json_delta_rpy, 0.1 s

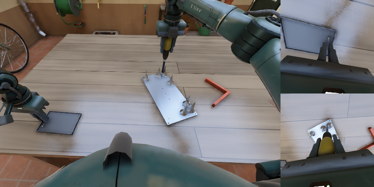R 624 -202 169, 2 0 -100, 0 -100 0, 35. L 409 347 28, 0 1 -100, 21 98 1, 7. Base. Camera 107 -10 467, 66 -8 -75, -13 -99 0

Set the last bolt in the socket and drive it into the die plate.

{"right": {"position": {"x": -0.1, "y": 0.0, "z": -1.5}, "grip": 0.01}, "left": {"grip": 0.08}}
